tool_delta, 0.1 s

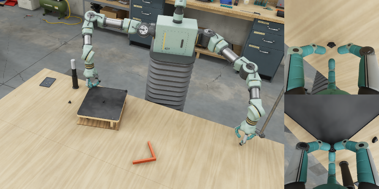R -263 1079 1444, 9 99 -7, -99 8 -11, 12, tips 0 -12 133, 13 7 133, -12 8 132. L 699 1121 1055, 0 100 1, -38 1 -92, 33, tips 0 25 133, 21 -12 132, -21 -12 133. Base. Camera 1162, 5 61 79, 100 -8 0

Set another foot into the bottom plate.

R500500500500500500498t500500500m500499500 L500500500500500500501t500500500i501499500m499500500 B500500500
